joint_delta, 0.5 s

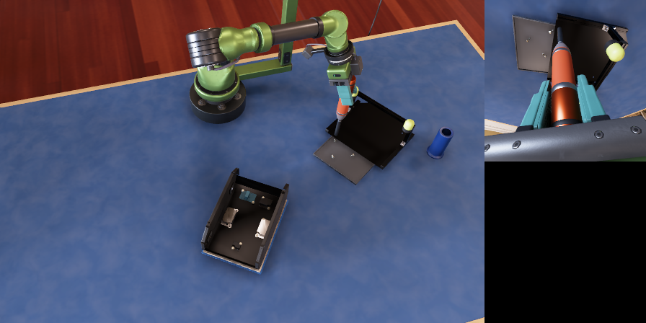R joints 21 49 105 124 -87 78 32, 217 306 176, 21 28 -94, -82 58 -1, 34. Camera 962 -178 1086, -55 15 -82, 26 97 0

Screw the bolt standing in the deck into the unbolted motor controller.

R505492514488514514485466
